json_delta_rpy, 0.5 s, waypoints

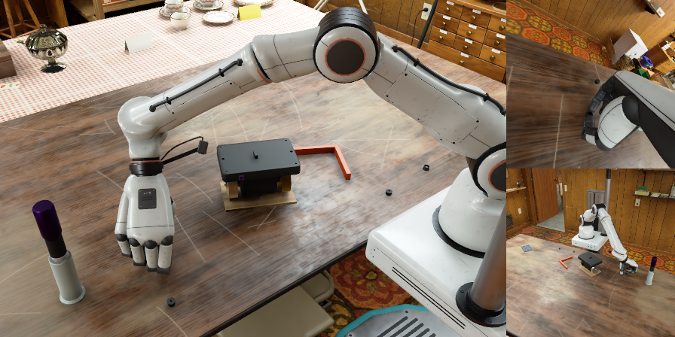R 410 529 0, 3 -1 -100, -87 50 -4, 0, tips 24 50 154, 26 81 157, 9 62 102, -14 58 91, -30 56 82. Camera -271 785 766, 66 -46 -60, -58 -82 0

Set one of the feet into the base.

{"arm": {"position": {"x": 0.0, "y": 0.0, "z": 6.0}, "thumb": {"thumb_x": 0.0, "thumb_y": 2.4, "thumb_z": -0.8}, "index": {"index_x": -0.1, "index_y": -0.3, "index_z": -0.1}, "middle": {"middle_x": 0.0, "middle_y": 0.1, "middle_z": -1.2}, "ring": {"ring_x": 0.0, "ring_y": 0.2, "ring_z": -1.8}, "little": {"little_x": 0.4, "little_y": -0.2, "little_z": -0.1}}}
